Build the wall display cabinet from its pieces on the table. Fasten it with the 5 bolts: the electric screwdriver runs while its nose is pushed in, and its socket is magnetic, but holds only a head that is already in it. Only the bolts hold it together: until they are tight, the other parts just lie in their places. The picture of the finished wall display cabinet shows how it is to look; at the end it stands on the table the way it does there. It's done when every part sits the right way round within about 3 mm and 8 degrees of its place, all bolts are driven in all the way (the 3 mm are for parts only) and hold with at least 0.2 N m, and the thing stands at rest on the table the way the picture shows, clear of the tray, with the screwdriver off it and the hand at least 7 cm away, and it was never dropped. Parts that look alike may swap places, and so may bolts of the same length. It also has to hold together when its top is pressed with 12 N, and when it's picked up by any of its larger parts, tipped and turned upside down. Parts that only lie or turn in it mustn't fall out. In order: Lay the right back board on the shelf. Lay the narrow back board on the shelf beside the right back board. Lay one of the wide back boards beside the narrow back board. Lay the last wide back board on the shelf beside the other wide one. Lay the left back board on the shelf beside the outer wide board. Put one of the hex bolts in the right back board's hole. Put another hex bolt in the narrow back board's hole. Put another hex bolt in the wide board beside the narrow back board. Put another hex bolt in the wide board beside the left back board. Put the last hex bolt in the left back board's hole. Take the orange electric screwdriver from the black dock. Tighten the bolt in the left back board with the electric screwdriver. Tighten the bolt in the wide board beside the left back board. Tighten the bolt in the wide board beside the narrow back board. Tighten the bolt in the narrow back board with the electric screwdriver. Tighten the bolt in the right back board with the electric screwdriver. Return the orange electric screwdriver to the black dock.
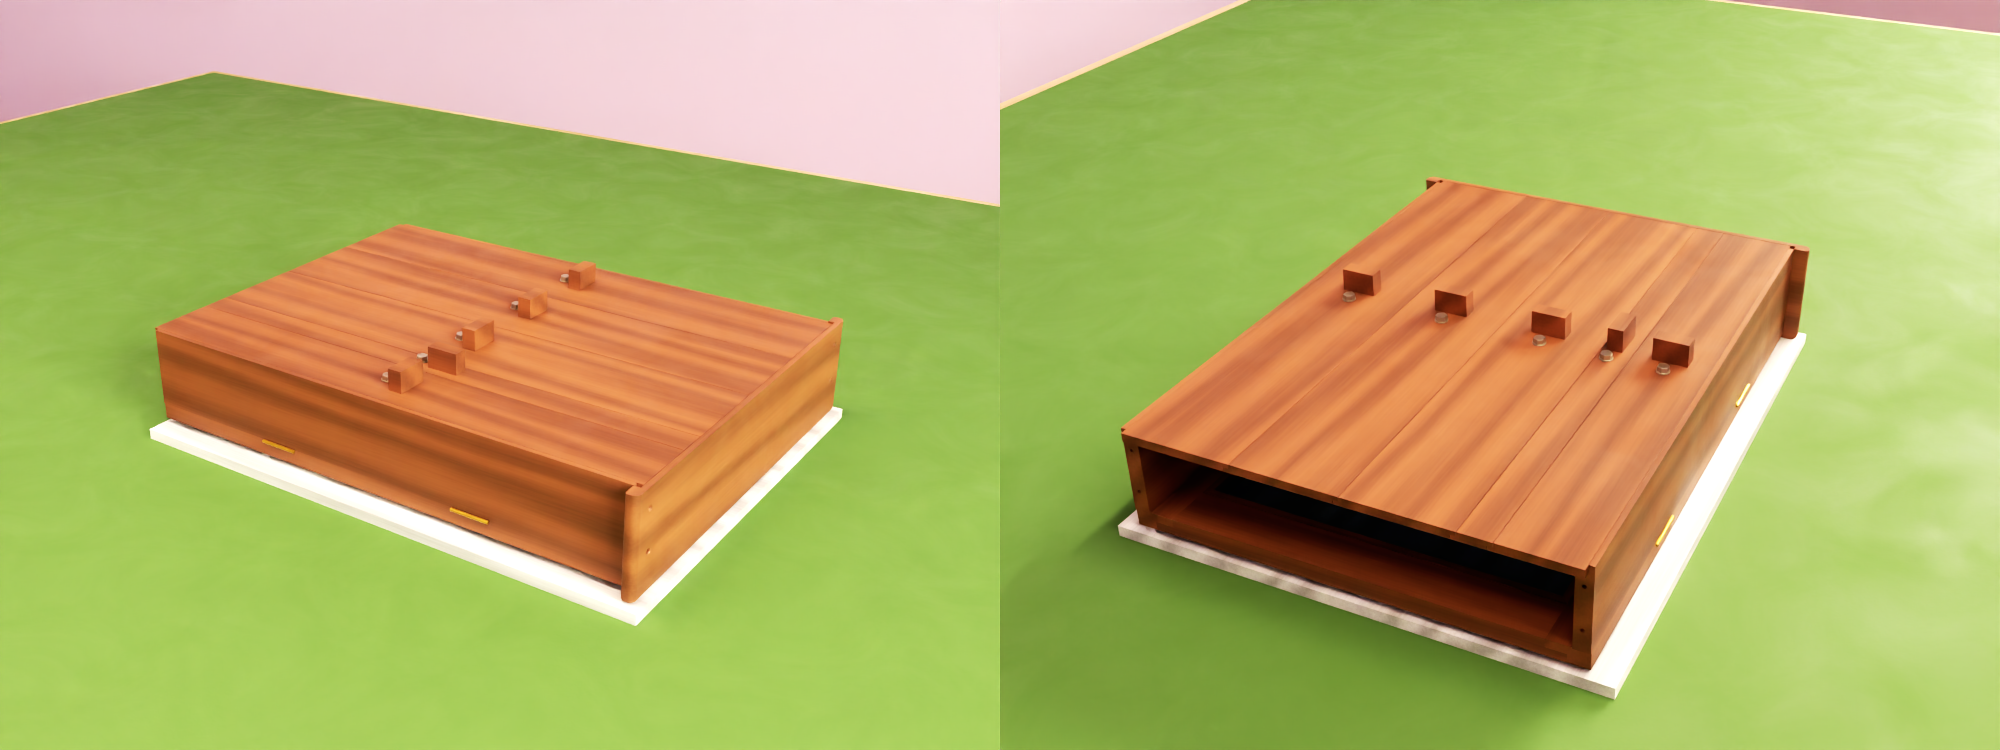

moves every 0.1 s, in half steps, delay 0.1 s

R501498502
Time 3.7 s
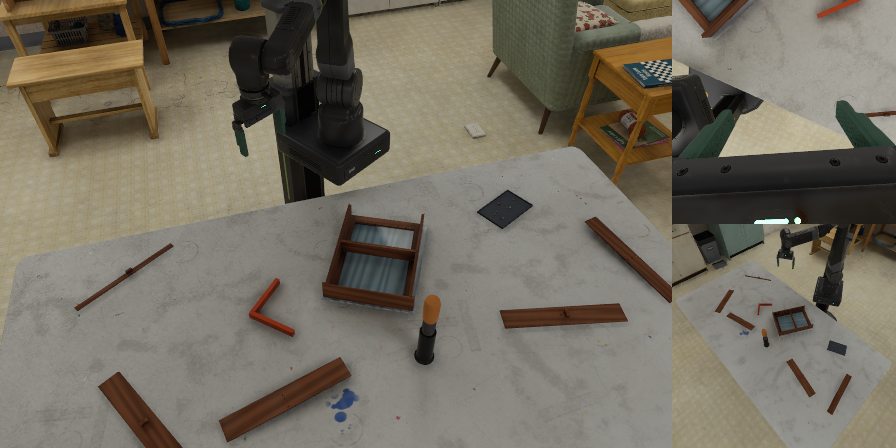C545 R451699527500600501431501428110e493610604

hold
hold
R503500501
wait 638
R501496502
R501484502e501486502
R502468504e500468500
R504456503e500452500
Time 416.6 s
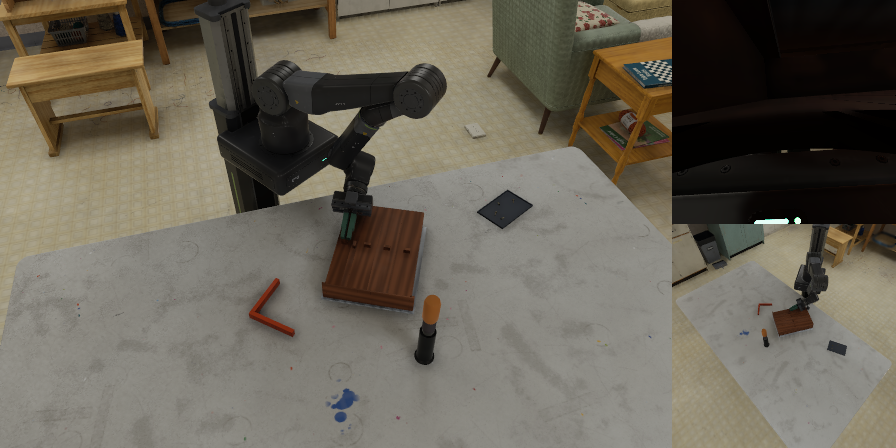C545 R500771512480536409598501478012e546672537

hold
hold
hold
hold
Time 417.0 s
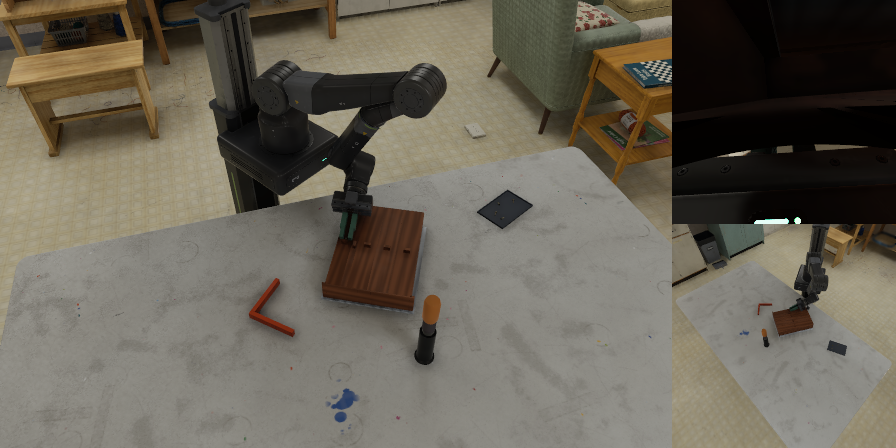C545 R500771512480536409598501478013e546671537

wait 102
R499492503
R499484503
R502470508499502498500
R508454511497504495500
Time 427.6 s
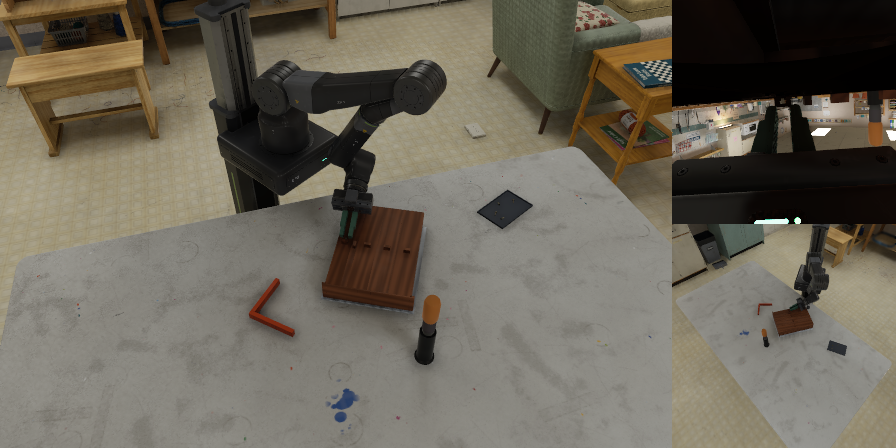C545 R500770512480536409598501479013e546670538

R526450518491510487500
R546456523482520475500
R566470530478528464500
R581482536475534454508
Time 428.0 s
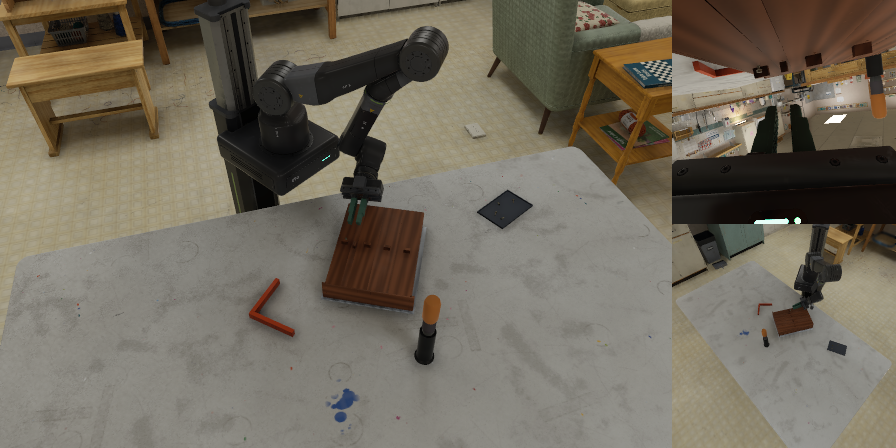C545 R508759517475531408594485469013e549657554

R590490540472538447500
R593496541471540443500
R593498541473542442500
R593500538478542442500
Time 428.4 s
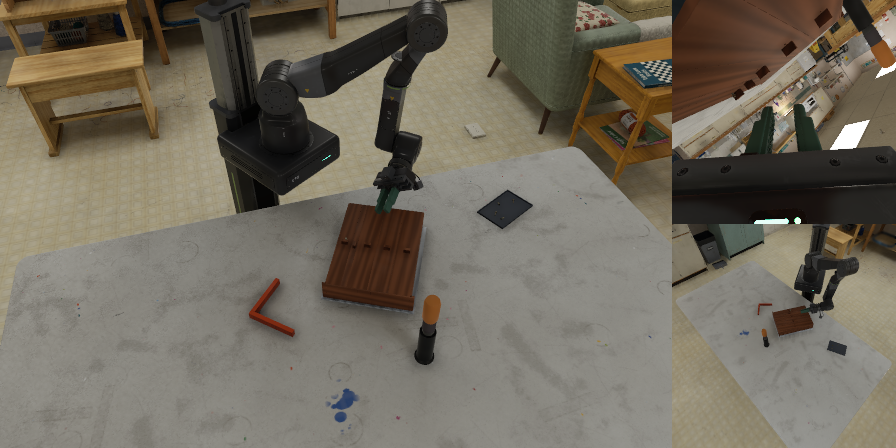C545 R528758525460526412567443452021e553653580

R591504537479540441500
R588506537479540441505
R591510537482540441500
R593512538486540440500
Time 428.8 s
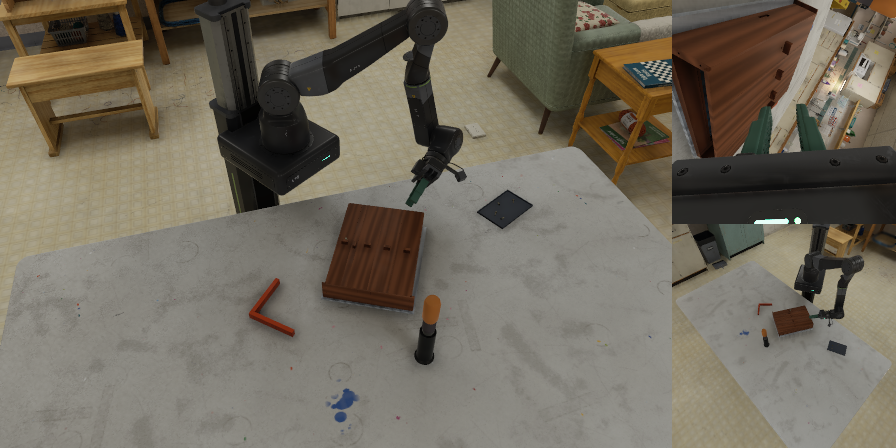C545 R549759534447534422518415450026e554652589

R596514539487540439500
R596516539490542439500
R596518539495542439500
R595518537497540440500
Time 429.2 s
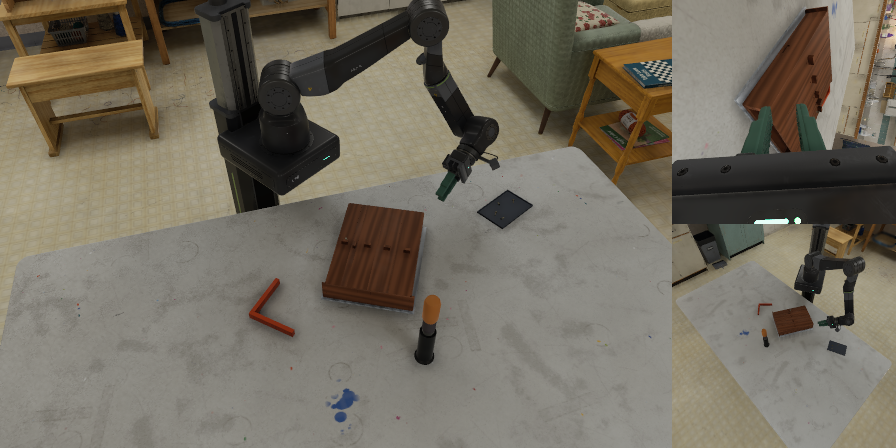C545 R568762541444550434470414460026e555655592

R596522539500542441500
R600524542503544442500
R601524541508544443500
R601522541513542443500
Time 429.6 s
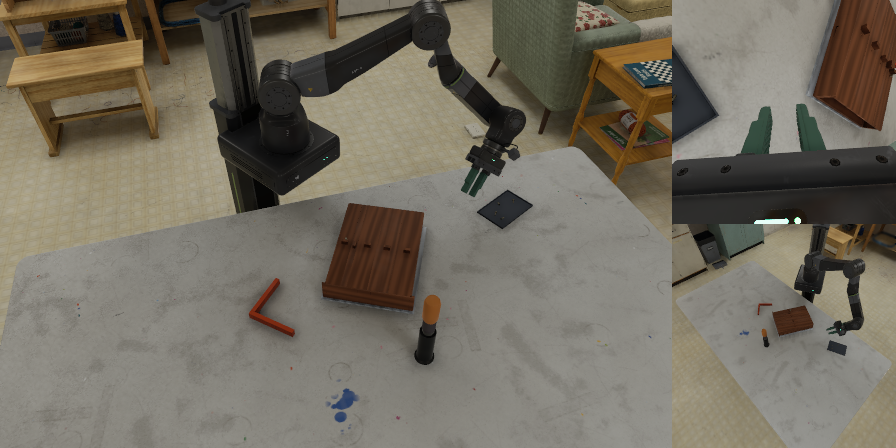C545 R593768552455576453421441481026e556658593

R601524541514542447500
R601526539518542449500
R598528538522540452500
R592528537524536455500
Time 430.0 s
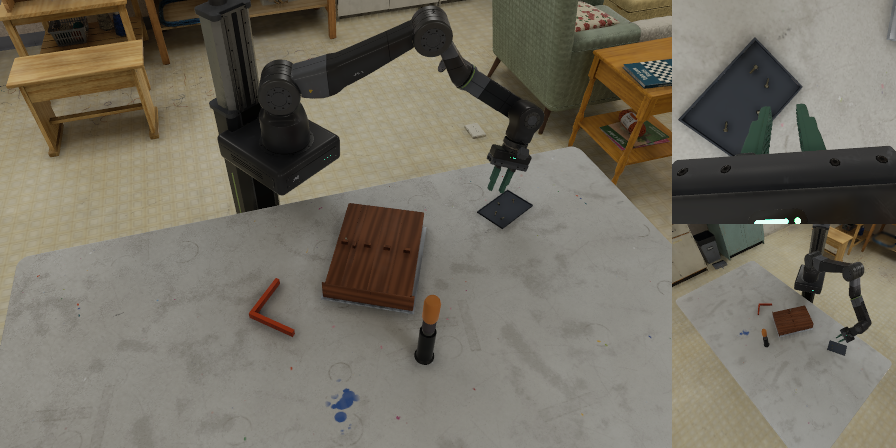C545 R616774561477594475403477506026e558662591

R573530531521530464500
R553530522515520474500
R527526513510510485500
R509518504
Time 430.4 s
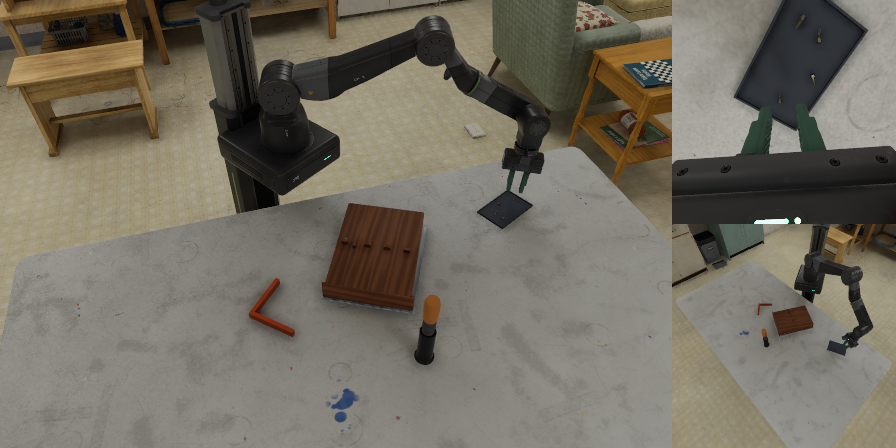C545 R631781567496599491403498524026e560667590

R497508499501500497500
R496502500
hold
hold
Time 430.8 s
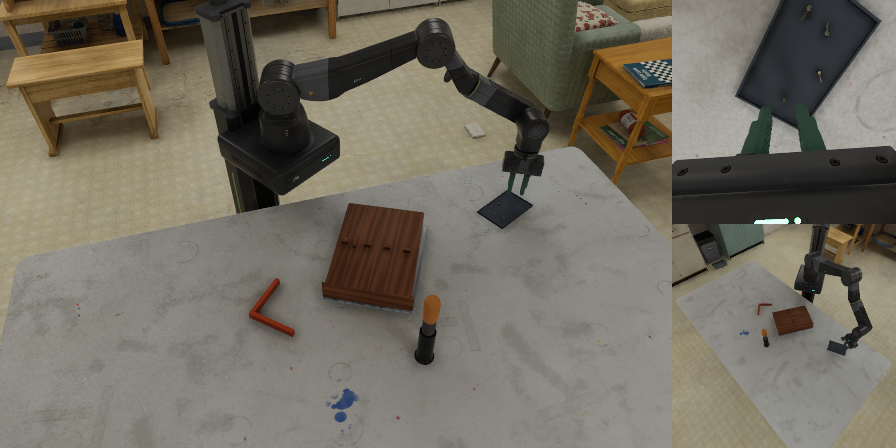C545 R631782567498600492403500525026e560669589

hold
hold
R497498499
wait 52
R497498499500500500484
R497506499
R498514501
R498522501
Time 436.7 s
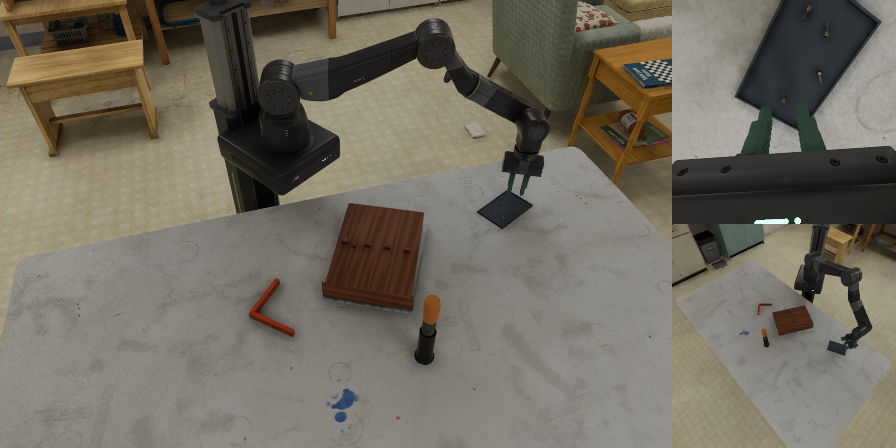C545 R631783567497600492403499524026e560670589

R498522501
R497518499
R497512499
hold
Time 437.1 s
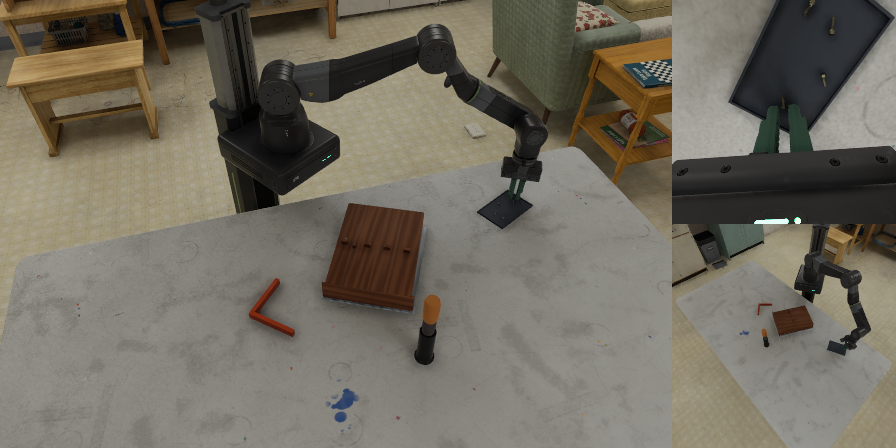C545 R631788567497600492403499524010e561673589

hold
R498496501500500500490
R498498501
hold
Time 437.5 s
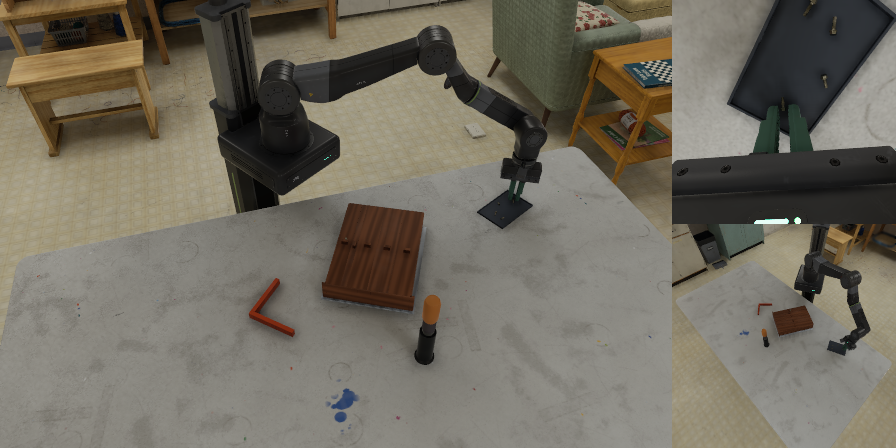C545 R631789567497600492403499524010e561674589

hold
hold
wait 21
R497496499
R497490499
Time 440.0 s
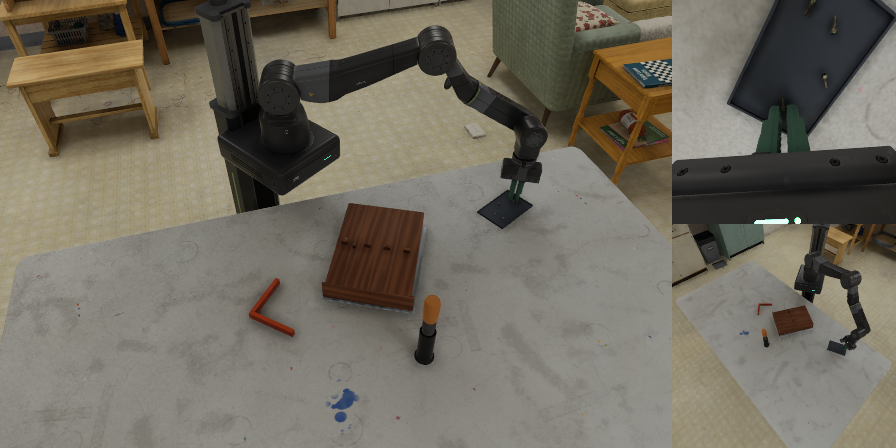C545 R631789567497600492403499524006e561674589

R496482500
R486466496497496504500
R475454491493490508500
R450454479485480519500
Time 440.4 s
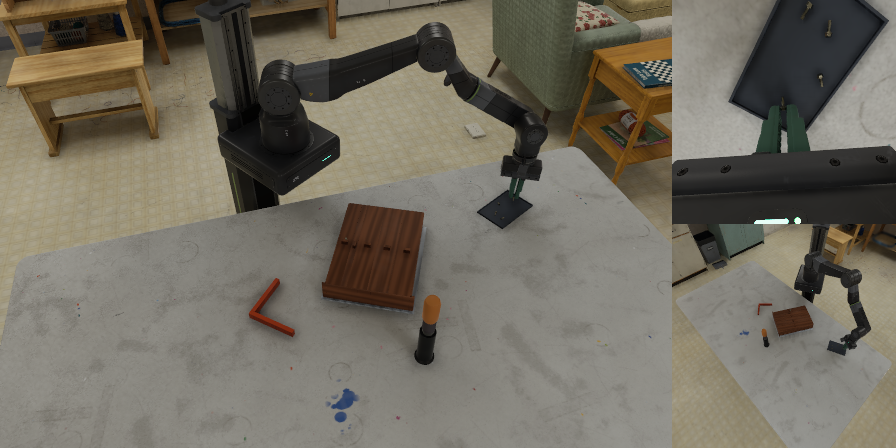C545 R630785567496600491403498523006e561671589

R429458470480470531500
R411464462478462539500
R398466455477456546500
R395468452479454550500
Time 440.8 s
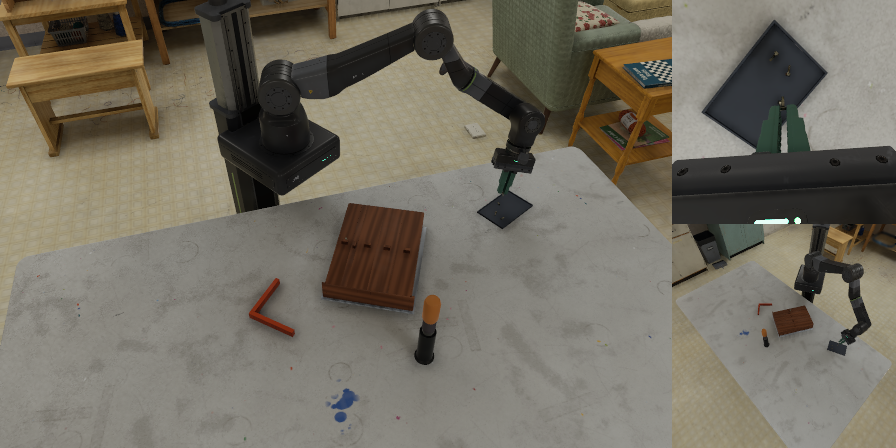C545 R616776561480595476402480503006e558663591

R396468454483454552500
R396468454488454554500
R396468454490454558500
R397470453493454558500
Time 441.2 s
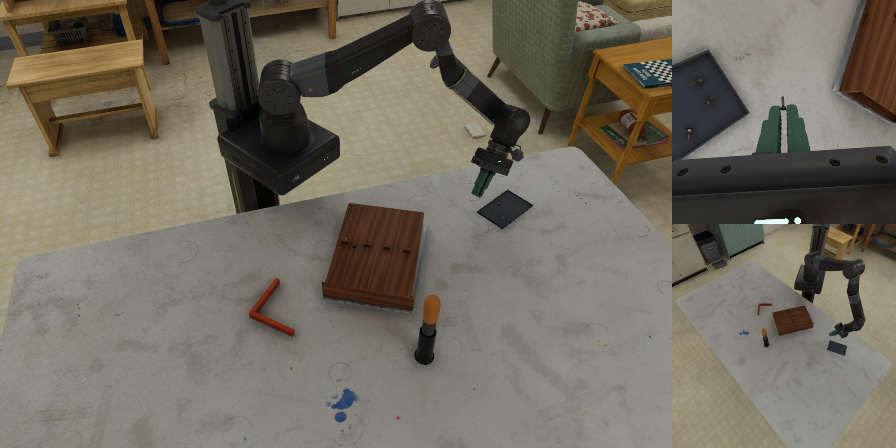C545 R594770551459579454420445476006e556657592

R398474455497454558500
R398476455503454560500
R400476454505454561500
R403478455507456560500
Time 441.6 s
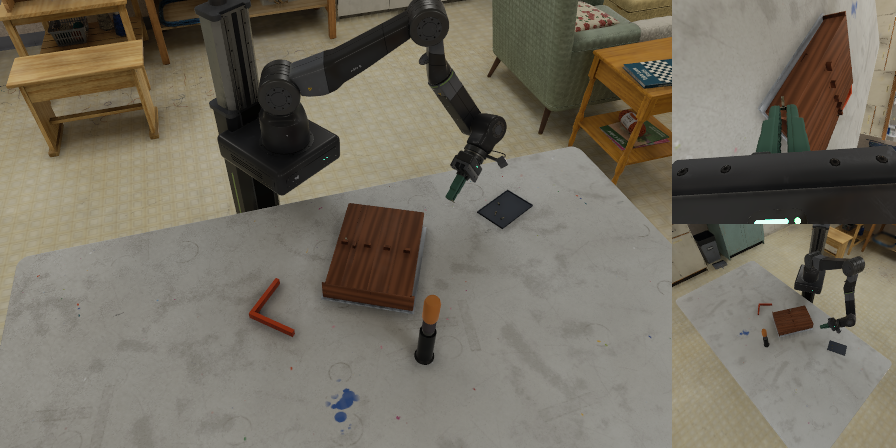C545 R572764541449557436464418455006e554654591

R405480458510456561500
R406484460512458560500
R406486460513458559500
R406490460516458559500
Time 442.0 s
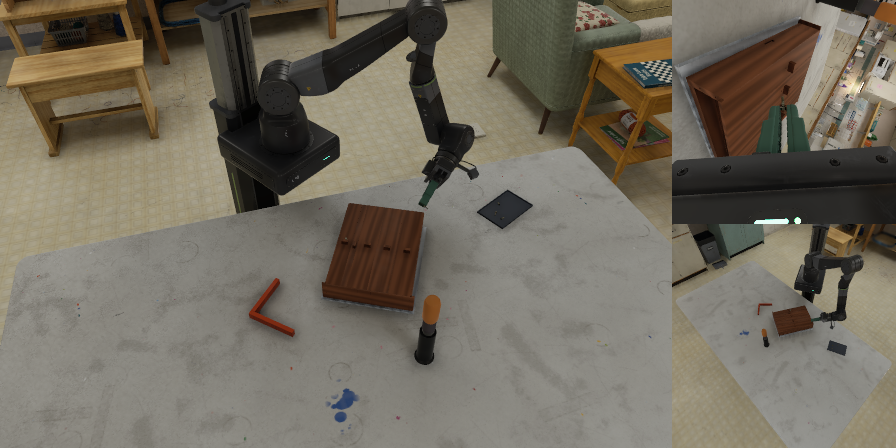C545 R552760531451539422520418446006e553651587

R406492460519458560500
R407496459521460559500
R410498460521460557500
R408500461523458556500
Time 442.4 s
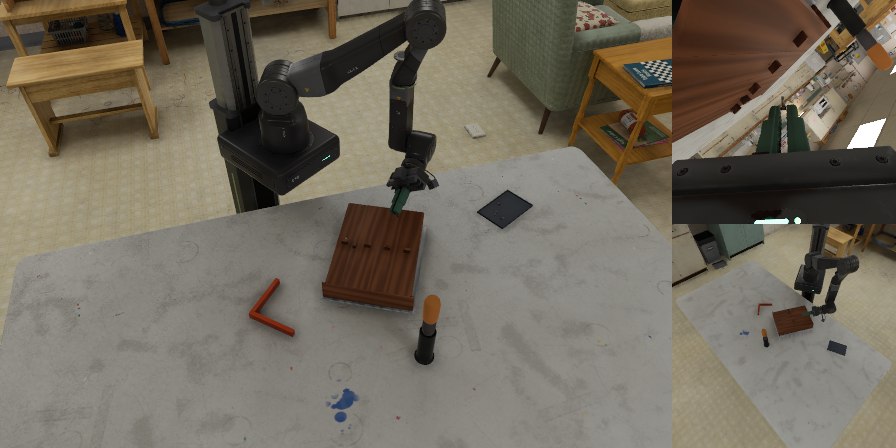C545 R532758522462530413569447451006e552650578

R408504461525458555500
R420514466523464547500
R438522474519472535500
R461532487511482521500
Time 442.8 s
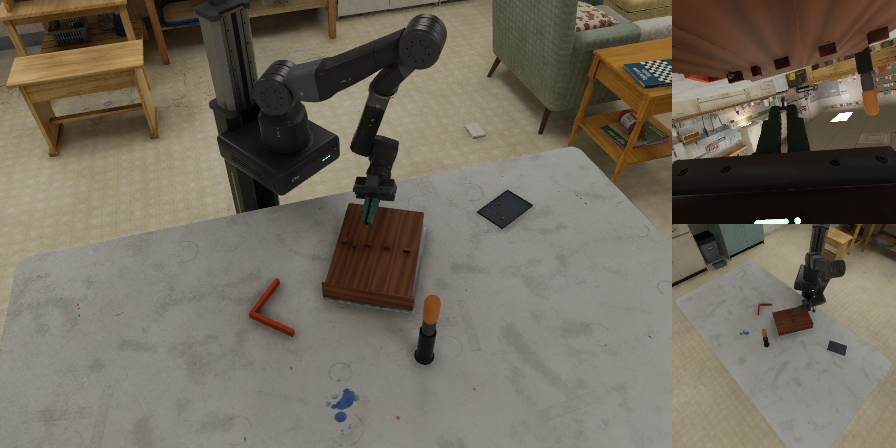C545 R513760514476534409595488470006e548653556

R480536493506492511500
R492528498
R496514500
R498506501
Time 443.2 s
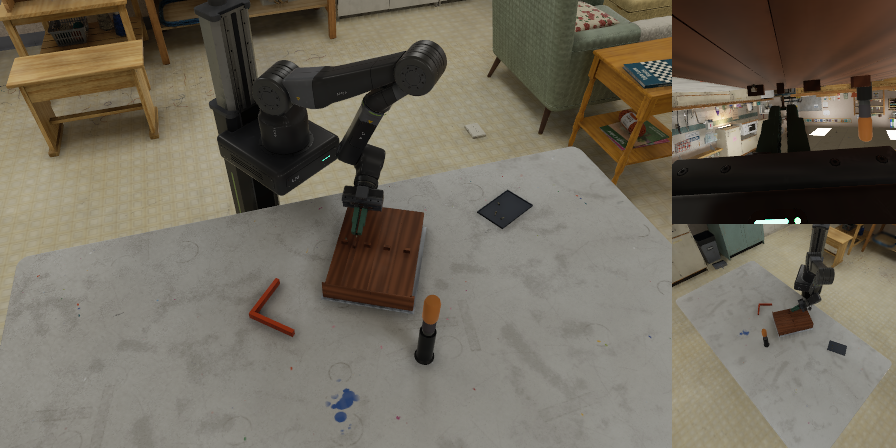C545 R508767512480537409598500478006e546661544

hold
R500500500500498500500
hold
R498498501
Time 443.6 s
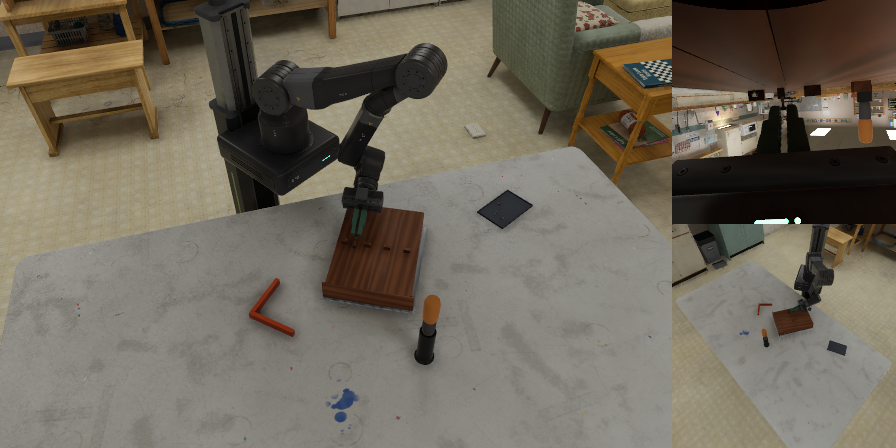C545 R508767512480537409598500479006e547663544

hold
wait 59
R497502499
R495510496
R497514495
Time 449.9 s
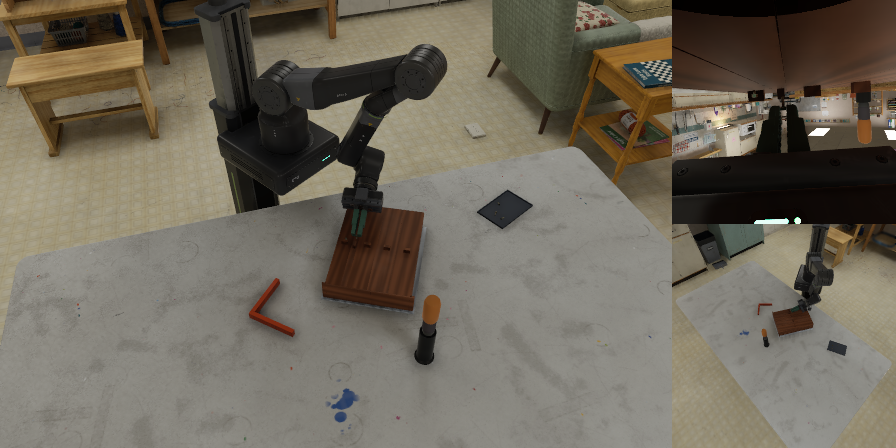C545 R508768511480537409598500479006e546663543

R498510496
R497506499
R496504502
R498504501
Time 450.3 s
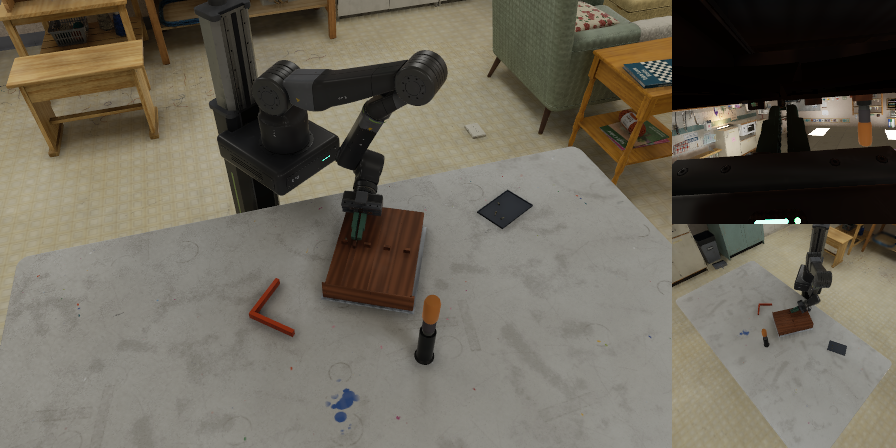C545 R507770511481536409598500479006e547666542

hold
hold
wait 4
R498500501
R496498502
